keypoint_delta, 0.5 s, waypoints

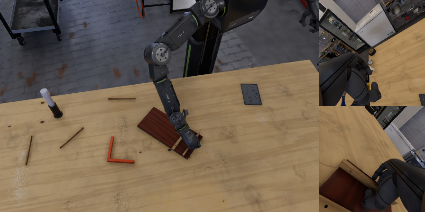R 169 1182 545, 5 100 -7, 76 -9 -65, 14, tips 14 21 91, 14 58 92, 5 37 62, -9 35 54, -18 32 50. L 597 691 827, 0 100 0, -51 0 86, 11, tips 14 -23 90, 14 -56 92, 5 -36 62, -9 -34 55, -18 -33 50. Base. Camera 1200, 1 84 55, 100 -1 0

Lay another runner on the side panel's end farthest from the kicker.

R506496491487499515497503513t500500500i500500500m500500500r500498502l500500500 L500500500498500504503500496t500500500i500501499m500500500r500500500l500500500 B500500500
